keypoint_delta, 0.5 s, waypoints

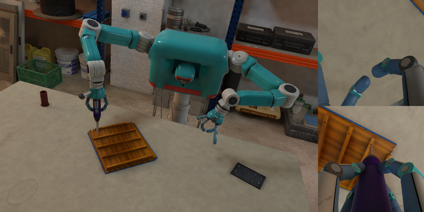R -216 721 1064, 1 100 0, -14 1 99, 29, tips 0 -20 122, 21 0 122, 0 22 122, -21 0 122. L 322 780 1046, -39 91 -10, -87 -40 -29, 8, tips 0 11 111, 94 0 110, 0 -11 111, -96 0 108. Base. Camera 915, 6 53 85, 99 -12 0

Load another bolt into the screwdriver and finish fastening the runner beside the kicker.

R500499499499501515503501486t501524485i466496476m506470482r530495481 L566496430548517482521505527t500500500i502500498m500500500r500500500 B500500500
